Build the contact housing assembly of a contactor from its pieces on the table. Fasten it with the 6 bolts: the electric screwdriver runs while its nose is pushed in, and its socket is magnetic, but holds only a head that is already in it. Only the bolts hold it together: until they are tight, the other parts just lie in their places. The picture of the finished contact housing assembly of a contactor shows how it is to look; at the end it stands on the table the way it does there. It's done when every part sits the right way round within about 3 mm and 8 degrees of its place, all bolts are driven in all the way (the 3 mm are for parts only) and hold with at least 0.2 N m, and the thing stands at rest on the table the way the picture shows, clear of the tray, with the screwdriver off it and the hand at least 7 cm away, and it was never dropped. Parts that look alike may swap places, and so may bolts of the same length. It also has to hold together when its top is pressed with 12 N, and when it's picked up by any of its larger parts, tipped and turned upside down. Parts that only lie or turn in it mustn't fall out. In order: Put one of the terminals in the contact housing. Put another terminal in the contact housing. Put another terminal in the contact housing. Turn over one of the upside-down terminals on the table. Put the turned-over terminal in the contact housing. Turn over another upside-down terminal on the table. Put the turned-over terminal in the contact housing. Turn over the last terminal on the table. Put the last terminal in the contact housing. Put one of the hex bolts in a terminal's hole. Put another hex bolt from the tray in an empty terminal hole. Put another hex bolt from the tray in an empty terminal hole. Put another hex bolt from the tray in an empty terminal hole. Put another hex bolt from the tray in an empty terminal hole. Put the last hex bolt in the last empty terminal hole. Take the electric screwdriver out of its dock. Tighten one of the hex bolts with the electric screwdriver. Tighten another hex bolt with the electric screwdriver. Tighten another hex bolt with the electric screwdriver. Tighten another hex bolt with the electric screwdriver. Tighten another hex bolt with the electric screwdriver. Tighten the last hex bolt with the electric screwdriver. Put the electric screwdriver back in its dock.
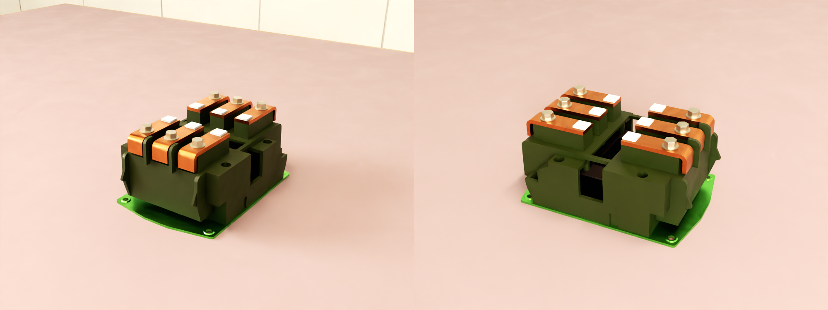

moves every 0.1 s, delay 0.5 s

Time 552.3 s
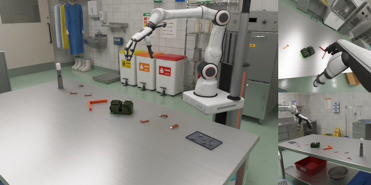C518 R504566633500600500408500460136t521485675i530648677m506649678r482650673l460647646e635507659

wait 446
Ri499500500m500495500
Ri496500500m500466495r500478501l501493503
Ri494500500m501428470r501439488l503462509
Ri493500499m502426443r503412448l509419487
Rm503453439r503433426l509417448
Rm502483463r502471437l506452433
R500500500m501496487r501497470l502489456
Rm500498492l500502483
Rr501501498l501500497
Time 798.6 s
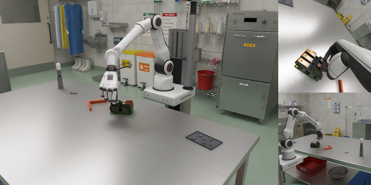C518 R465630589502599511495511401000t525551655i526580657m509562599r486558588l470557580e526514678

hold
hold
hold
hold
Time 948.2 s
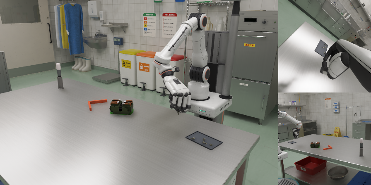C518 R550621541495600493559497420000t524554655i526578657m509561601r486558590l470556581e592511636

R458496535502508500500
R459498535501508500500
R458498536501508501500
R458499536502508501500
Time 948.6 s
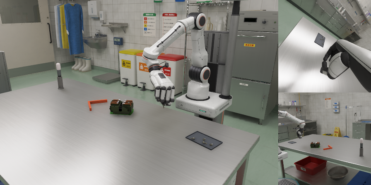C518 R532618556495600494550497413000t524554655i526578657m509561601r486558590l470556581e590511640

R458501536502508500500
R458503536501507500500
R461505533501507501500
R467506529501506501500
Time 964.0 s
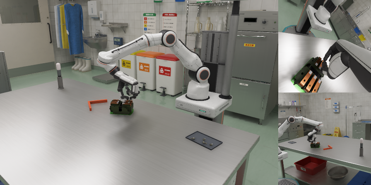C518 R487627593503599486600498507000t524554655i526578657m509561601r486558590l470556581e546536629

hold
hold
Ri500499500
Rt500499500i500501500
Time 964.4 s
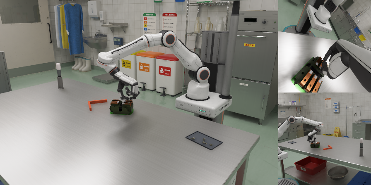C518 R487628593503599486600498507000t524554655i526578657m509561601r486558590l470556581e546536629

R501498500
R501496500t500498500i500502500
R501493499t500499500m500500502r500500502l500500501
R501491499m500500503l500500502
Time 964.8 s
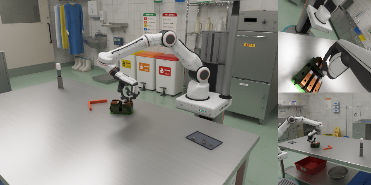C518 R487628593503599486600498507000t524554655i526578657m509561601r486558590l470556581e546536629

R501490498t500501500m500500503r500500503
R501489496l500500502
R501490493
R501492492m500500501
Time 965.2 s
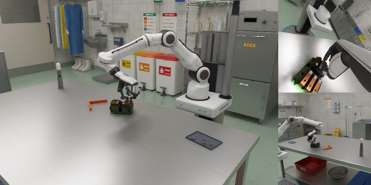C518 R487627593503599486600498506000t524553655i526579657m509562601r486558590l470556582e546536629

R501495494
R501498498
R501499500m500501501
hold
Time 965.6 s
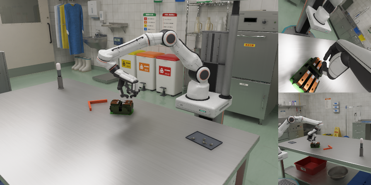C518 R487622592503599486600498507000t524553655i526580657m509561604r486557593l470556584e547536628

hold
hold
hold
hold
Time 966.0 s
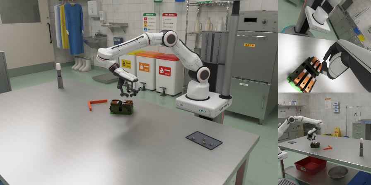C518 R487621590503599487600498507000t524553655i526580657m509561605r486558593l469556584e546536628

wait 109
R501497500
R501496500499500501500
R502495499498501501500
R503495499498503500500
R505495498497505499500
R507496495495508499500t500497500i499503500
R511495492492512498500
R515494489489516496500
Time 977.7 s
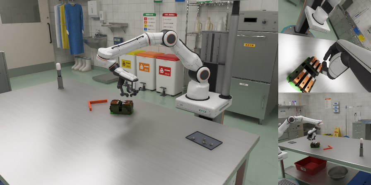C518 R487620589502599485600498506000t524553655i526580657m509562606r486558593l469556584e547535628

R518495487487520494500
R519496484487523493500
R521497483488524493500
R522498482489524493500
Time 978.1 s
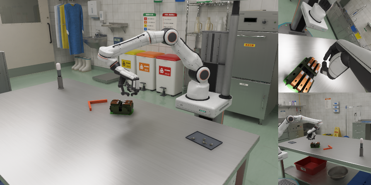C518 R489618587502598480600497497000t524552655i526581657m509562606r486558593l469556584e550531631

R523499482489525492500
R524500480490525492500
R525500478491525493500
R527501476493526493500
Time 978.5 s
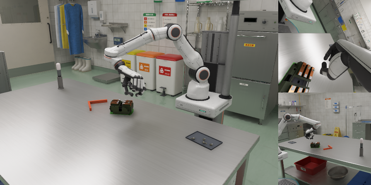C518 R497616580501593463594486467001t524551655i525583657m509562606r486558593l469556584e558524637

R530502473494527493500
R533502469495526495500
R537503466497525496500
R540504463499524496500
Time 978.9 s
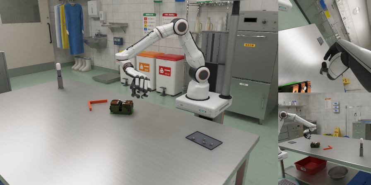C518 R505616572496588452576472442001t524551655i525583657m509562606r486558593l469556584e567518641

R540505463501521497500
R538505464503518497500
R537506463504516496500
R535507463505514495500
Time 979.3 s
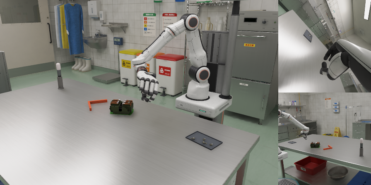C518 R516617559484585449546460420001t524550655i525583657m509562606r486558593l469556584e584512644

R537509461507513493500
R537510460509513492500
R537511459510513492500
R537513459511514492500
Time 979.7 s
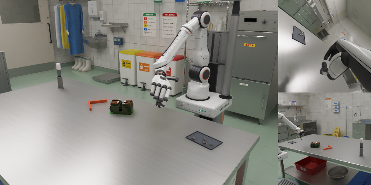C518 R532620544474587459515462409001t524550655i525583657m509562606r486558593l469556584e602509648

R534517462511514492500
R530519466510514494500
R521518475507511496500
R513515485505507497500
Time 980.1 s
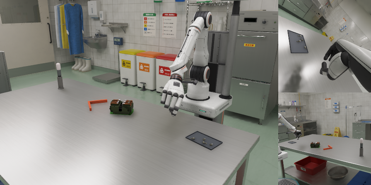C518 R549626526477595478488475404001t524550655i525583657m509562606r486558593l469556584e602509642

R506512493503503498500
R502508497501501499500
R500504500500500500500
hold
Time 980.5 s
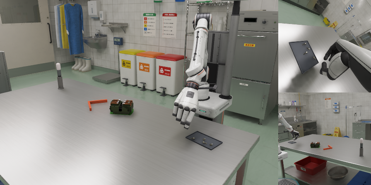C518 R562634513484599498468493406001t524550655i525583657m509562606r486558593l469556584e600512629

hold
hold
hold
hold
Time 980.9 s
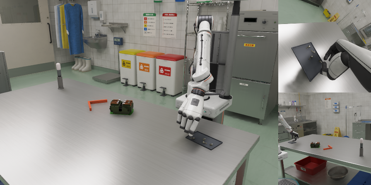C518 R566640509488599505461500408001t524550655i525583657m509562606r486558593l469556584e599515620

hold
hold
hold
hold
hold
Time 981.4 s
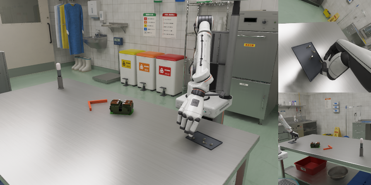C518 R566640509487599505461499408001t524550655i525583657m509562606r486558593l469556584e599515620

hold
hold
hold
hold
hold
hold
R500499501
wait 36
R503500500
R506502499
R508503499
R508503499
R507504500
R505504501
R502504501
R500502502
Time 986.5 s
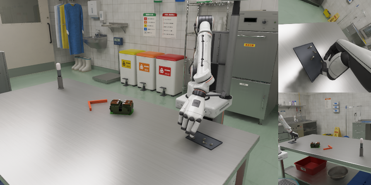C518 R568641508487599505461499408001t524550655i525583657m509562606r486558593l469556584e600515619

R500501503
R501499503
R501499503
R501499503
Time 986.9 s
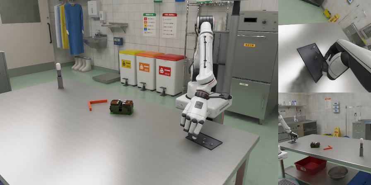C518 R571643508487599505461500408001t524550655i525583657m509562606r486558593l469556584e600515618

hold
hold
R499499500
R498500498
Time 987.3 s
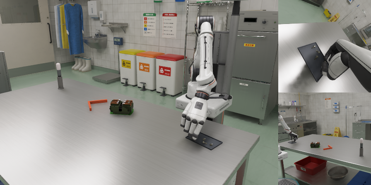C518 R571643509487599505461499408001t524550655i525583657m509562606r486558593l469556584e600515618

R498501497
R499501497
R499500499
hold
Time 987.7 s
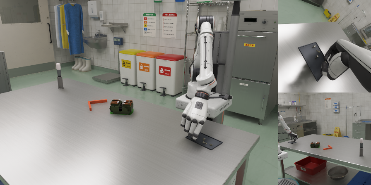C518 R571644509487599505462499408001t524550655i525583657m509562606r486558593l469556584e601515618

hold
R500499501
hold
hold
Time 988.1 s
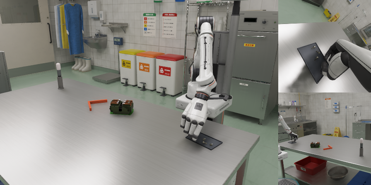C518 R570644507487599505461500408001t524550655i525583657m509562606r486558593l469556584e600516617

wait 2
Rt501506500i501494500
hold
Rt500506500
Rt499504500i500495500
Rt500501498i500497498m500500499
Rt501503497i501495496m500500496r500500497l501500498
Rt501504496i501494495m500499495r500500496l501501496
